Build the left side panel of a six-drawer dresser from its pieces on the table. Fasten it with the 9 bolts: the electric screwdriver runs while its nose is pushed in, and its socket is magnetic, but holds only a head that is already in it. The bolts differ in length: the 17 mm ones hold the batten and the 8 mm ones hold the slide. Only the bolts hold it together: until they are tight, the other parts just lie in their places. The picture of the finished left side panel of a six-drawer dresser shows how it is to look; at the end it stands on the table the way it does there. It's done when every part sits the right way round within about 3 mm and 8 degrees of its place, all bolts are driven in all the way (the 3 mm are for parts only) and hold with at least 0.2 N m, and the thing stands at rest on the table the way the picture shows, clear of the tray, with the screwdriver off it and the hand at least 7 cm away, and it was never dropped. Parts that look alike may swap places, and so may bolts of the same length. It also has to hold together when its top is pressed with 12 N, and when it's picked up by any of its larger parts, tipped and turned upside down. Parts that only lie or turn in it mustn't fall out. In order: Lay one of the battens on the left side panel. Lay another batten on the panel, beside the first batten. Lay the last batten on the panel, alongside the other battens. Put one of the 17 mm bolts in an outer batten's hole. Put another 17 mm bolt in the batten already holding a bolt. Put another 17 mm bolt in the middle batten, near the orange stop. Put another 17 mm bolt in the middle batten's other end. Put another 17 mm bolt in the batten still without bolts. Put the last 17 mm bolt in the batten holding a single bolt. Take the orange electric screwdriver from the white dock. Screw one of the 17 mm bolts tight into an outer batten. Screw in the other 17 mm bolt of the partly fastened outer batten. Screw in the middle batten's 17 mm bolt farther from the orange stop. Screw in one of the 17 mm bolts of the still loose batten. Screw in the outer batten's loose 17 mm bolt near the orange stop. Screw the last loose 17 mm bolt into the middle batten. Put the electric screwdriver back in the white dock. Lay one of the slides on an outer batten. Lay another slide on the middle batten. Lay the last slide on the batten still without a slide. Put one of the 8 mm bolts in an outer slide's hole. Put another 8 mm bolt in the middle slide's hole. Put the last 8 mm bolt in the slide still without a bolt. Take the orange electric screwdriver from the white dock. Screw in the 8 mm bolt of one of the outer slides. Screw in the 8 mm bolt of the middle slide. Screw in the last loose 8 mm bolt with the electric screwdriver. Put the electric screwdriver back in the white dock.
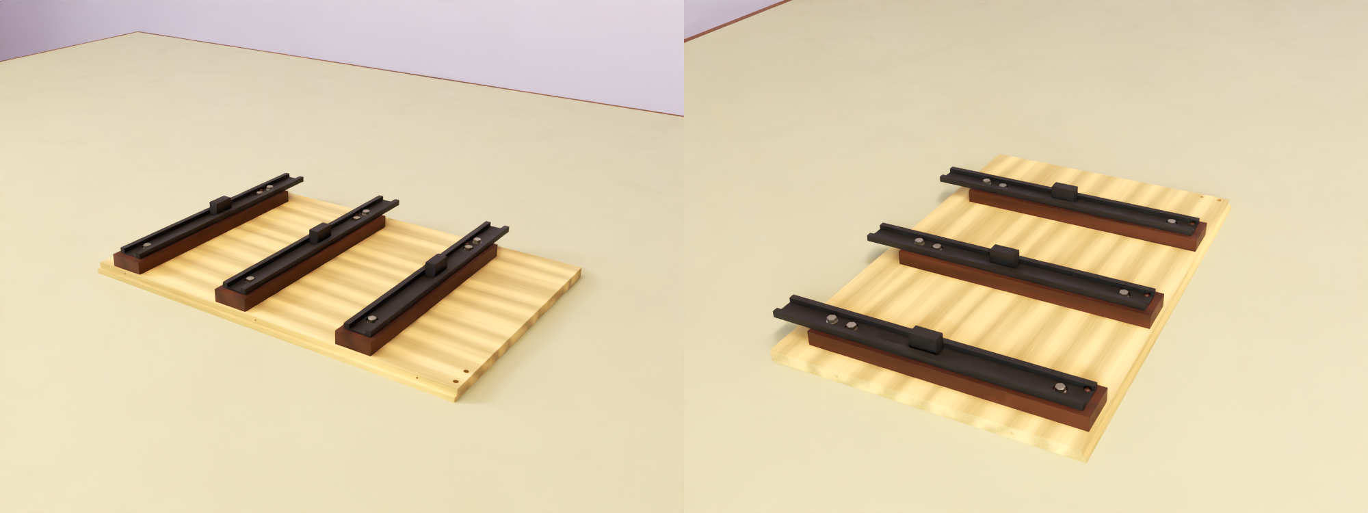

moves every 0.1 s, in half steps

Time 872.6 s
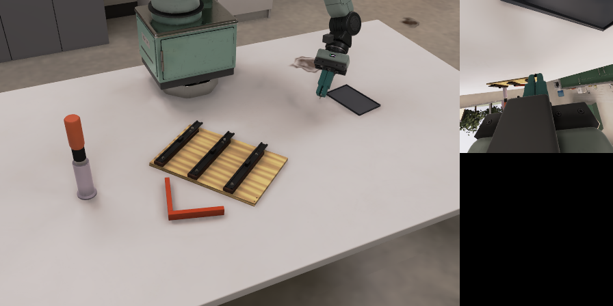C539 R572707573468568434590500457005e551597626

R432486423525502488500
R433490425525502488500
R432492423525504488500
R433494425525502488500
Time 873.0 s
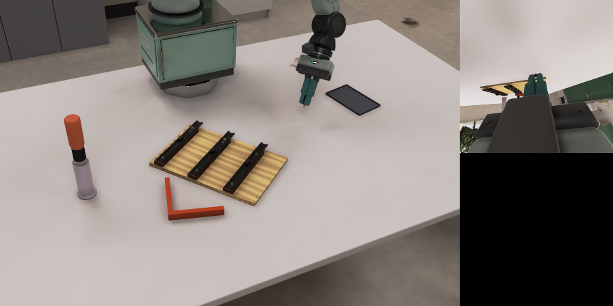C539 R557705556474581448589500455005e546583610

R433496421524502486500
R434500422524502486500
R433504421525502488500
R433506421525502488500
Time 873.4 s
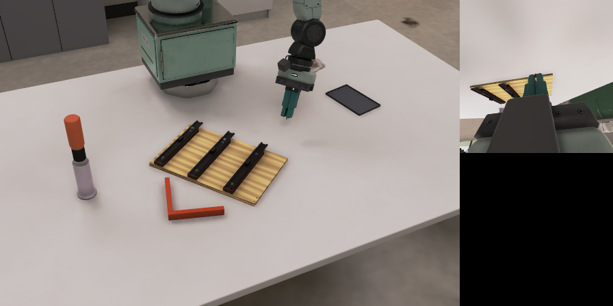C539 R543704540481592465589500454005e537575587

R432508419524502486500
R436512426523502487500
R442514432521502488500
R455518447517500490500
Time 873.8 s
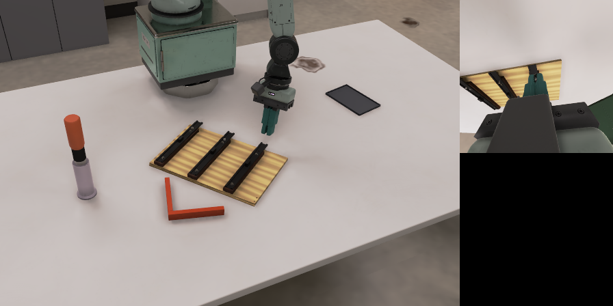C539 R530707523489598481588501453005e517574558

R468520463511500491500
R479520479507502496500
R490518490503502498500
R497512495
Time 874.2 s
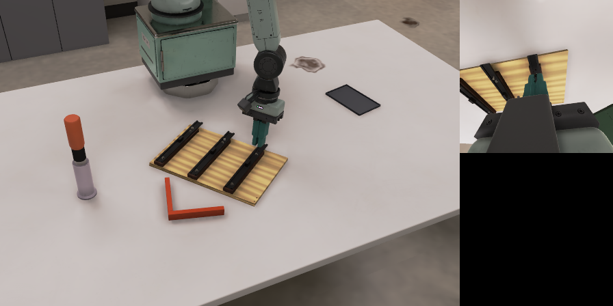C539 R525711518493599487588500453005e508577547

R500508500
hold
R500502500
hold
hold
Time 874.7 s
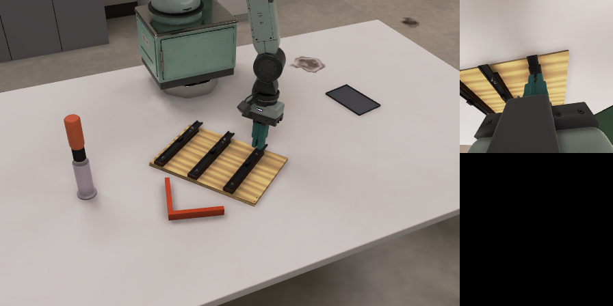C539 R525712518493599487588500453005e509578547

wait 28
R500504500
R497508499
R497510499
R499508498
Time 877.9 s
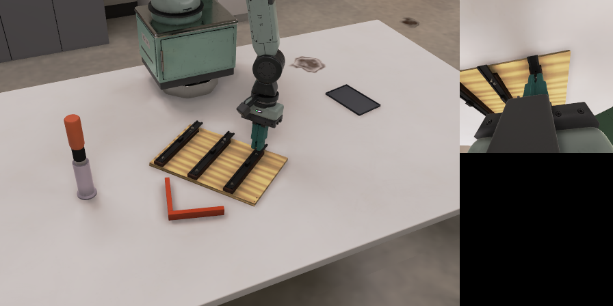C539 R525713518493599487588500453005e509579547

R500506500
R500506500
R500506500
R500504500
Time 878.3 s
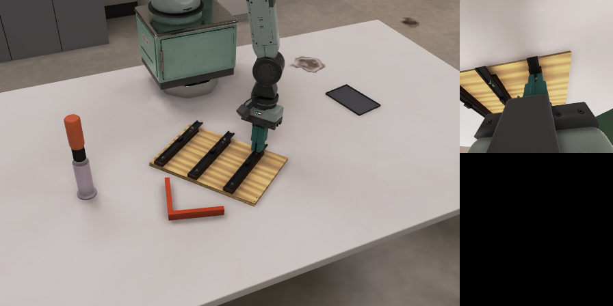C539 R525715518493599487588500453005e510580547

hold
R502502499
hold
R500500500
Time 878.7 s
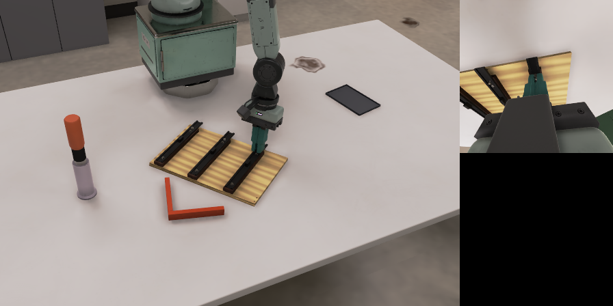C539 R525715518493599487588500453005e510580546

hold
hold
hold
hold
hold
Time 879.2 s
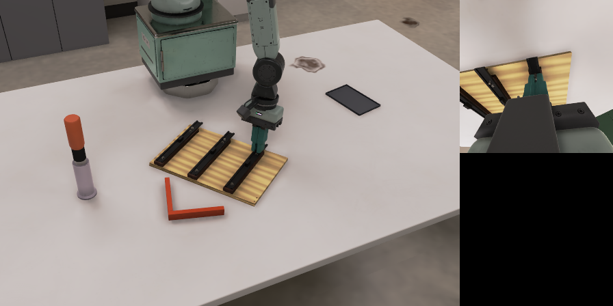C539 R525715518493599487588500453005e510580546

hold
hold
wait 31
R501500502
hold
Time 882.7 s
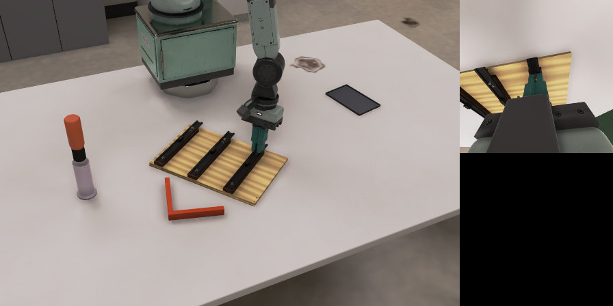C539 R525715518493599487588500453005e510580547

R500502500
hold
R500502500
R500502500
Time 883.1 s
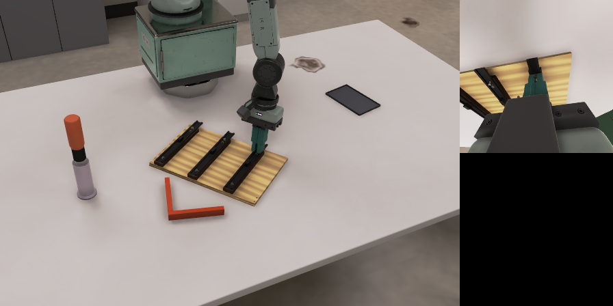C539 R525715518493599487588500453005e510581546

hold
hold
R500502500
hold
hold
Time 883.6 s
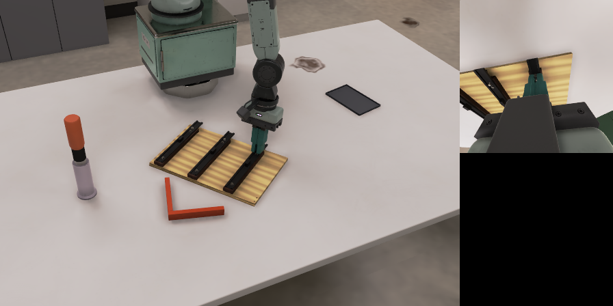C539 R525716518493599487588500453005e511581546

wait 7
R499500498500500500525
hold
hold
hold
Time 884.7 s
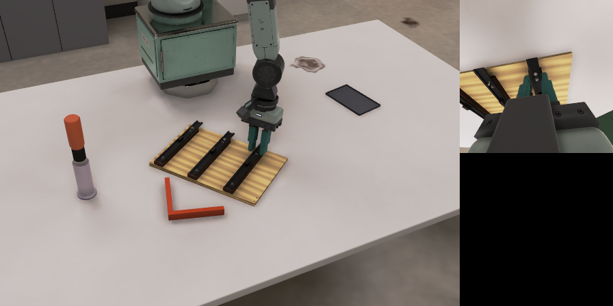C539 R525716518493599487588500453029e511581546

hold
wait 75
R503494501
R500484500
R493472499500504500500
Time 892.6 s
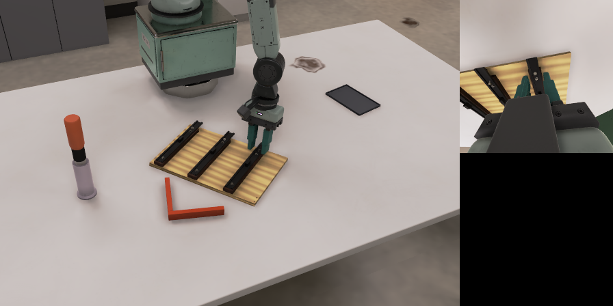C539 R525714518493599487588500453030e510580547

R485458497502508499500
R476442493502514499500
R464430488502522499534
R457424485502528499500
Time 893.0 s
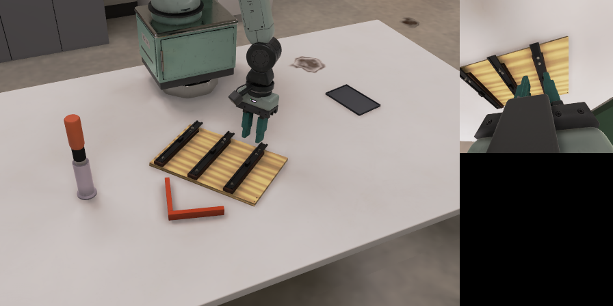C539 R520702516493599489583499443030e500571548

R449424482502532499500
R441424480502536499500
R436426479502540499500
R433430478503542498500
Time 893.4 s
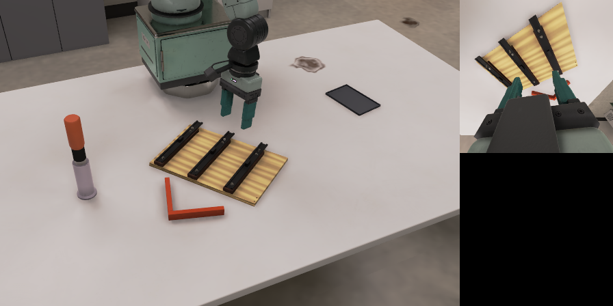C539 R508686512491599492565499424064e485560553

R429434475503544498500
R425440475502546499500
R423440476501548497500
R423442476501550497500
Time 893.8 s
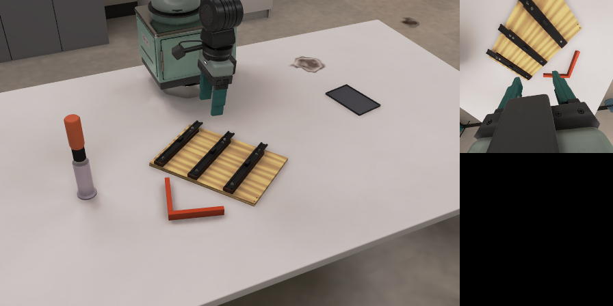C539 R492672507491600496536500407064e474553558

R418444472501552497500
R416450471501552497500
R415454470501554497500
R411456467501556497500
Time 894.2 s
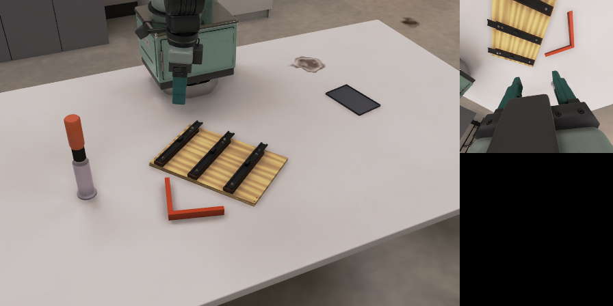C539 R474661500493600500496500400064e466550562

R413464466501554497500
R406470467499558498500
R407476469498558497500
R406480467498558497500
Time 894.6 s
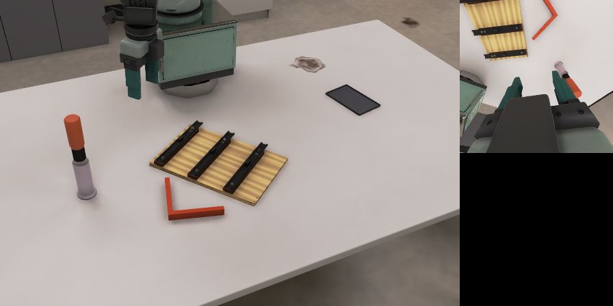C539 R454654493496600502455500411064e460551561

R405490466498558497500
R403500465499558498500
R405512466497556499500
R415524470497554499500
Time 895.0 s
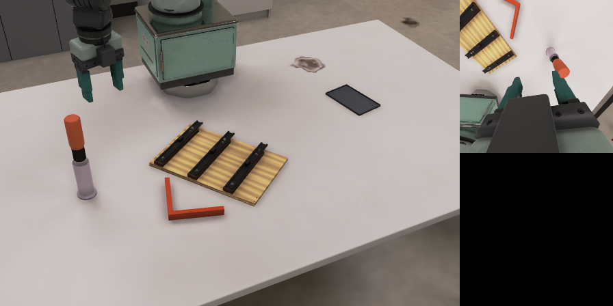C539 R434654486499600502422500438064e452557554

R424530474497548499500
R436532480497538499500
R456528486497528499500
R472522490497518499500
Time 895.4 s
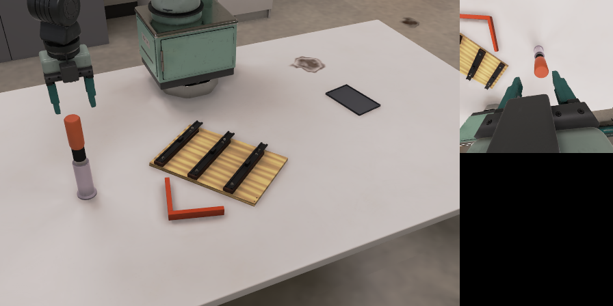C539 R420660481500600501407501463064e447564548

R485514494498510501500
hold
R499502498
R500500500
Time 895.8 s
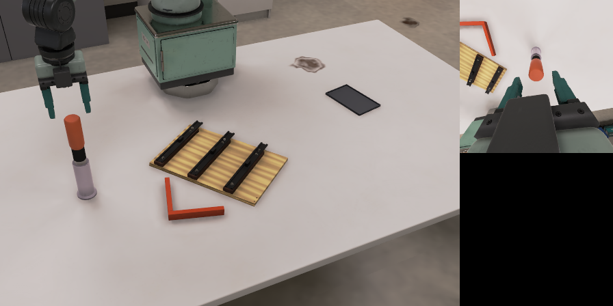C539 R418662480500600500405500468064e446565547

hold
hold
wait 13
R500504500
R500512500
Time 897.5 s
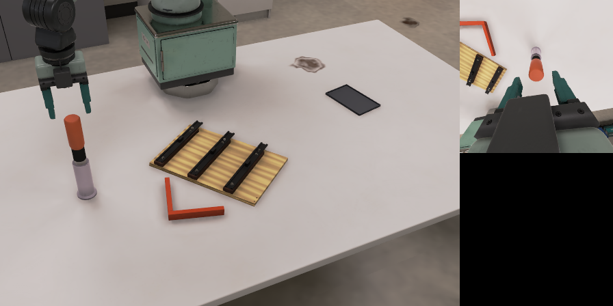C539 R418663480500600500405500468064e446565547

R500526500
R502540499
R501550497
R501556497
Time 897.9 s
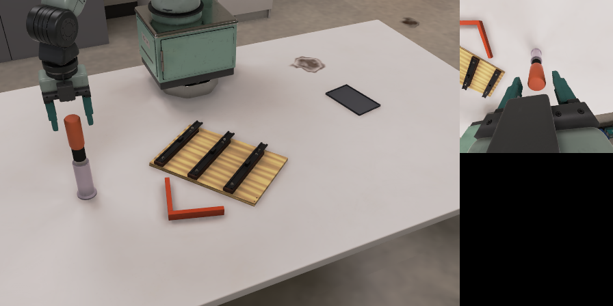C539 R418672480500600500405500467064e445568544

R499552498
R500544500
R500536500
R500526500
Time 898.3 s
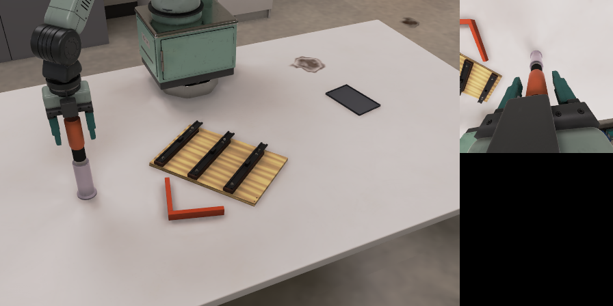C539 R418681480500600500405500468064e444573541

R500520500
R500514500
R500512500
R500508500
